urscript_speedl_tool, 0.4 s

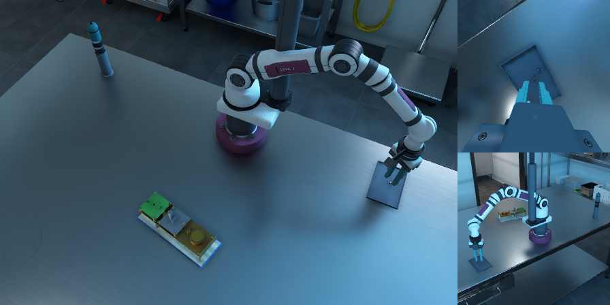R 497 1087 672, 0 100 0, 50 0 -87, 20. Camera 1128, 0 82 58, 100 0 0

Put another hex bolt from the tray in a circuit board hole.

speedl(in_tool([0.000, 0.000, 0.011, 0.00, 0.00, 0.01]), a=5)
rq_move(220)
